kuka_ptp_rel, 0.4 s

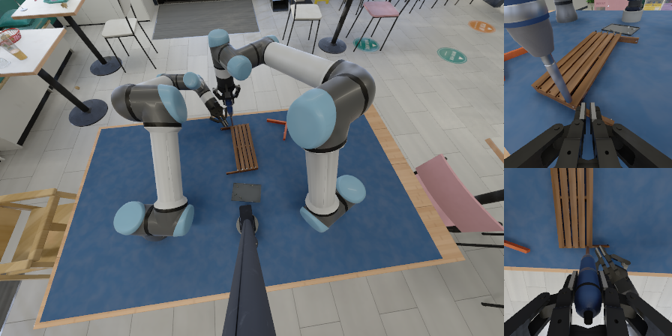R joints 29 27 75 102 90 26, 587 23 219, 0 0 -100, -5 100 0, 30. L joints 8 51 66 67 56 19, 602 68 42, -72 -46 -52, -50 86 -9, 5. Camera -99 -8 842, 43 -6 -90, -13 -99 0

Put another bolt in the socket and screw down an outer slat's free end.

R: PTP_REL {A1 0.00, A2 0.10, A3 0.31, A4 0.41, A5 0.00, A6 0.00}
R: GRIP(0.1)
L: GRIP(7.6)
